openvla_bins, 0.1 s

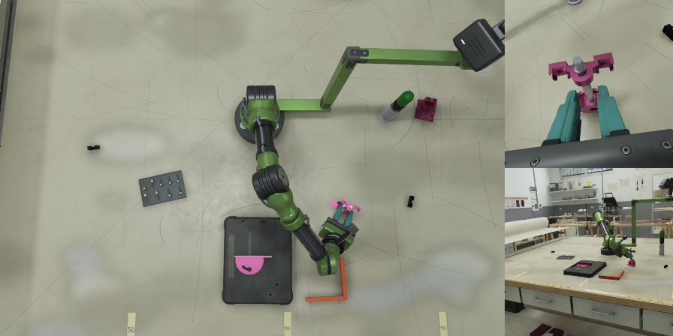R 293 143 1286, 39 -58 71, 87 49 -8, 25. Camera 1364, 1 -18 -98

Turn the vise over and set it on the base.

129 126 130 128 128 128 68
